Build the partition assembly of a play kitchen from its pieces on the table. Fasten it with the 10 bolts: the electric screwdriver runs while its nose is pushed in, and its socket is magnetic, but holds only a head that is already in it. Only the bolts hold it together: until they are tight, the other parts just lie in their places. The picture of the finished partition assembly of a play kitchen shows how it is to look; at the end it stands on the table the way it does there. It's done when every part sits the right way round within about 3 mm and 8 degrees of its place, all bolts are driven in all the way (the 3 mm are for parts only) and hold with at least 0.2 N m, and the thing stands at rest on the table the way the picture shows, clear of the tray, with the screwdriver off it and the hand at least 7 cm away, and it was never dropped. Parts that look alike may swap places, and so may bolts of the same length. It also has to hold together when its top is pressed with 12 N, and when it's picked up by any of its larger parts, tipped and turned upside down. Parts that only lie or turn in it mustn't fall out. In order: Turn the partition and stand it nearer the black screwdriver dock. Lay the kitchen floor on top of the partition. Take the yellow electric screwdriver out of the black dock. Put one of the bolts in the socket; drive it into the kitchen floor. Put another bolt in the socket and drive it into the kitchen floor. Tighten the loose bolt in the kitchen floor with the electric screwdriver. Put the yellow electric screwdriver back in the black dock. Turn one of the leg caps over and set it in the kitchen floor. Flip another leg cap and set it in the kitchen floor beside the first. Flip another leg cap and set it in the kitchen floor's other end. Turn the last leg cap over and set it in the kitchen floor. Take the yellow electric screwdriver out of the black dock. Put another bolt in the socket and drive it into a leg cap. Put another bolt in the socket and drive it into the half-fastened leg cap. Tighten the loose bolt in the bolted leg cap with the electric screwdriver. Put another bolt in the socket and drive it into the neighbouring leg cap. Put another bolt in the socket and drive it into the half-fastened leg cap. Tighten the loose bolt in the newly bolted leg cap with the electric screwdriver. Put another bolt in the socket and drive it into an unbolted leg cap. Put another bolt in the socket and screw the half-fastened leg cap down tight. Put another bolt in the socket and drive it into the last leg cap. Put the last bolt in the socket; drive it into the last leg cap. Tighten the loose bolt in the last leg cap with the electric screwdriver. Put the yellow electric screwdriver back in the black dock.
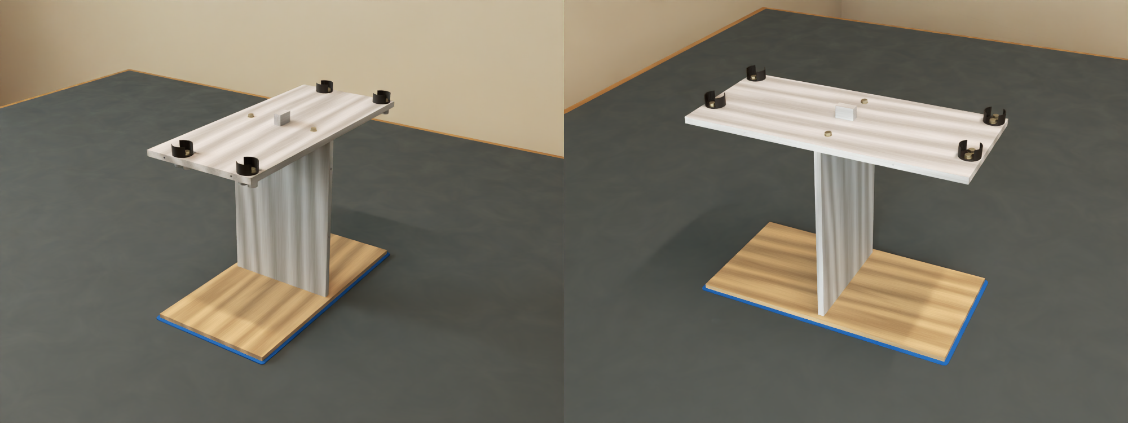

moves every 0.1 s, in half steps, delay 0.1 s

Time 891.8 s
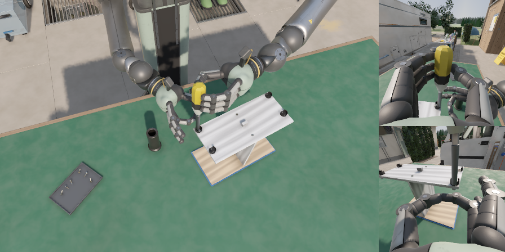C561 R508670352576513436435501424000t500492628i523578645m500504630r477577645e430649468 L509631346418498443444509582027t500524645i523480646m500480646r477480647e614610444

L474510543467500481500e500502509
L475512542469500482500
L478512536472500484500
L486508522481500488500
L493498510493500495500
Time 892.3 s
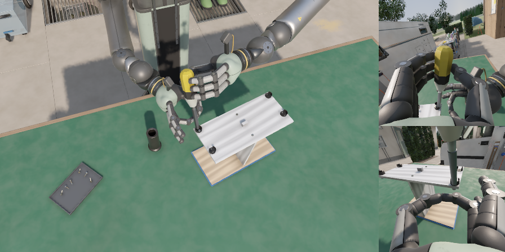C561 R508670352576513436435501424000t500492628i523578645m500504630r477577645e430648468 L502633356417496444447540575027t500524645i523480646m500480646r477480647e614611447

L504486491508500506500
L514476473520502513500
L520474463528502516500
L523480458530500517500
L523488458530500517500
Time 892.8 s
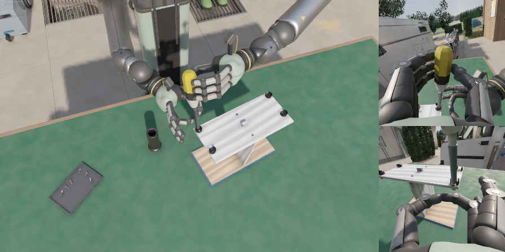C561 R508670352576513436435501424000t500492628i523578645m500504630r477577645e430648468 L505631352417497444446529579027t500524645i523480646m500480646r477480647e615610446

L522490459529500515500e499490482
L519492467523500512500
L513496475518498510500
L506498485510498507500
hold
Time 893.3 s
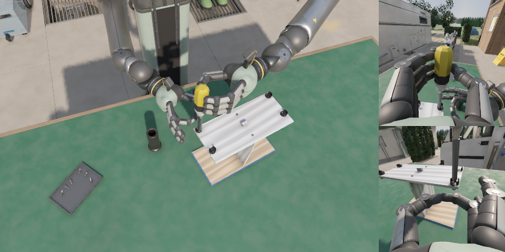C561 R508670352576513436435501424000t500492628i523578645m500504630r477577645e430649468 L511629341418500443443501582027t500524645i523480646m500480646r477480647e614608443

L499498502500500500500
L498500504
L497502501
L497504501
hold
